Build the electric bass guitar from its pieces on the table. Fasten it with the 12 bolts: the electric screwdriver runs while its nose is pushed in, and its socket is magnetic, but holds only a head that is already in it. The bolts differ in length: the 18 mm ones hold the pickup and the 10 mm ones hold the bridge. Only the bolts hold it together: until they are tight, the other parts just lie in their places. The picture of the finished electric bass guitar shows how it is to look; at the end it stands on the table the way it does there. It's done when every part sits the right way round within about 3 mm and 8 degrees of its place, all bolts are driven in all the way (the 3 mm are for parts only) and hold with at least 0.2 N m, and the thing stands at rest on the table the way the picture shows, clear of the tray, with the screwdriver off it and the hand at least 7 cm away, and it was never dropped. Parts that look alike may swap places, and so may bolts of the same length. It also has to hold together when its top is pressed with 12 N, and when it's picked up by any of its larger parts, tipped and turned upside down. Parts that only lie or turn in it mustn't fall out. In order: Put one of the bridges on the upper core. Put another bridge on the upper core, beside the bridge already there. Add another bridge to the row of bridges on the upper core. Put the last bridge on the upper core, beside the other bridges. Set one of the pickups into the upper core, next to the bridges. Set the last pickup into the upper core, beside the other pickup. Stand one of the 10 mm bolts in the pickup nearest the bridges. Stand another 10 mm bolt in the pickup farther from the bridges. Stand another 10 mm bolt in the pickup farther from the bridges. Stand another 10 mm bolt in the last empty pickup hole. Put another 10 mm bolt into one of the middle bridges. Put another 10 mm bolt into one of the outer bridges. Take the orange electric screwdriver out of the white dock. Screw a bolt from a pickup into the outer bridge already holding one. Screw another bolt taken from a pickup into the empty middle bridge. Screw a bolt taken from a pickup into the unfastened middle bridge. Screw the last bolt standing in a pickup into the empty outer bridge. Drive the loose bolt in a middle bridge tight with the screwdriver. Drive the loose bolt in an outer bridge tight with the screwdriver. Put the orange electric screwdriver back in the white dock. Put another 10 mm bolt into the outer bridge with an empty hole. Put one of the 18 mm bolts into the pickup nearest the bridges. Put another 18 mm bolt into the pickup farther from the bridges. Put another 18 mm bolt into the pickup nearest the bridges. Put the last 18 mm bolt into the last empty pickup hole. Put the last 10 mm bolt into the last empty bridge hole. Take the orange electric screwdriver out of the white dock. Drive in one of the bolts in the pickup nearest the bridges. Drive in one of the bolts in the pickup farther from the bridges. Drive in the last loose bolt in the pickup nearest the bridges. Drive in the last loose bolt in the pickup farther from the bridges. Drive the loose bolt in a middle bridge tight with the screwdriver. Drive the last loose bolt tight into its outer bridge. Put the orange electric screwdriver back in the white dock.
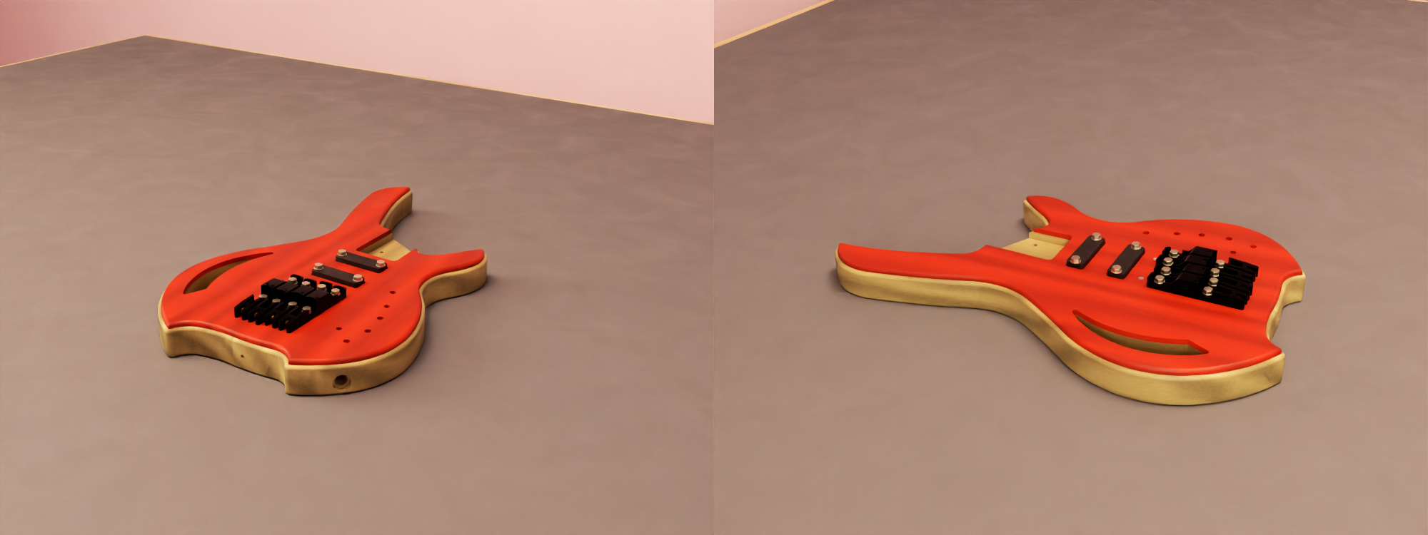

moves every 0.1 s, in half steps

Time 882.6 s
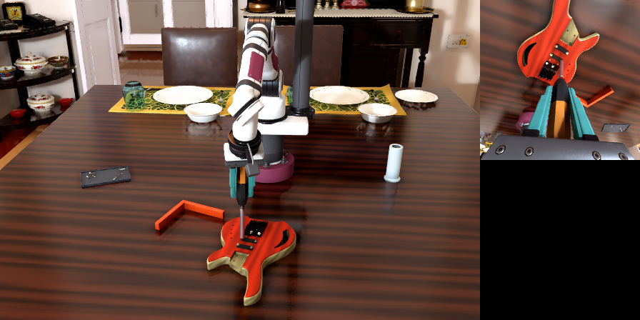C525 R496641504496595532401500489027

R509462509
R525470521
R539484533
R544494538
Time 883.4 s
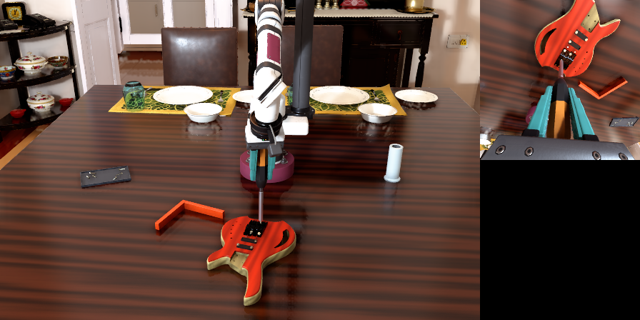C525 R507636514496595531401499489027

R507516507
R500514502
R500510500
hold
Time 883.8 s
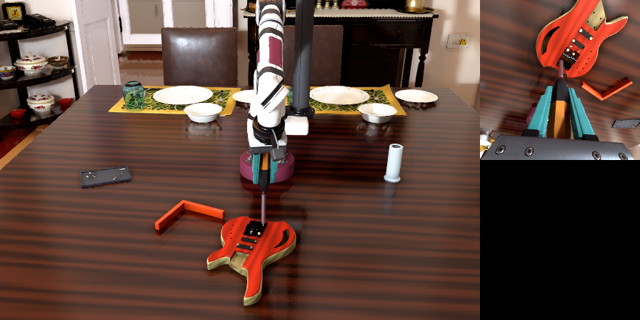C525 R509639516496595532401499490027

hold
hold
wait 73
R500500498
R500500498502500500500
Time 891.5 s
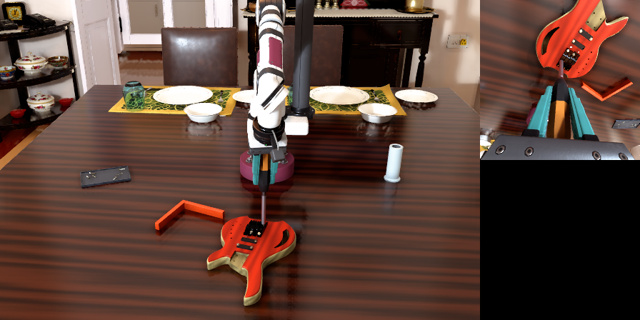C525 R509640516496595532401499490027

R500502500
R500504500
R500504500
R500504500
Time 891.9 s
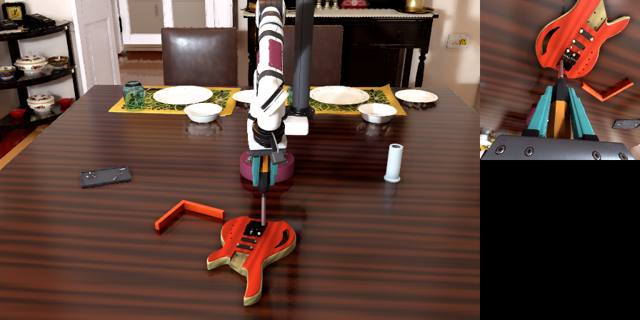C525 R509641516496594533401500490027

R500504500
R500504500
hold
hold
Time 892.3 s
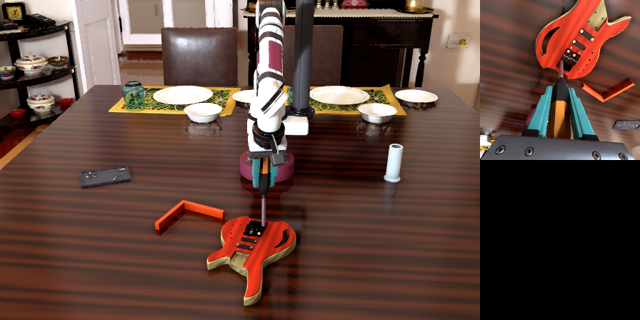C525 R509641516496594533401500490027

hold
hold
R500498500
hold
